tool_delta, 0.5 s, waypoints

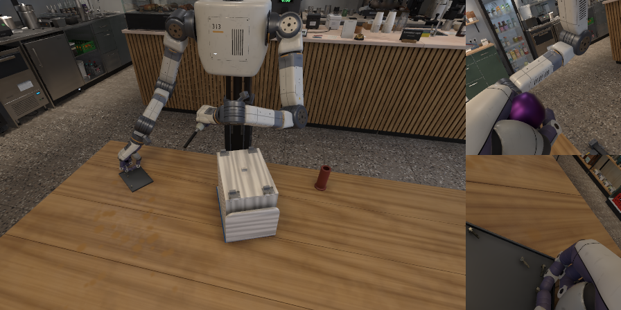R -462 711 788, 3 100 -9, -87 -2 -49, 0, tips 18 41 105, 19 54 107, 7 45 63, -10 43 56, -22 42 51. L -100 479 812, -13 87 48, 83 36 -43, 0, tips 37 -65 102, 20 -35 72, 6 -34 70, -9 -32 64, -22 -31 61. Base. Camera 712, 0 62 79, 100 0 0

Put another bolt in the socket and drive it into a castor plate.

R501500491t501509495i502490494m500499500r500500500l500500500 L500500499500499500500t498495497i502493482m502489485r498490492l498489488 B500500500
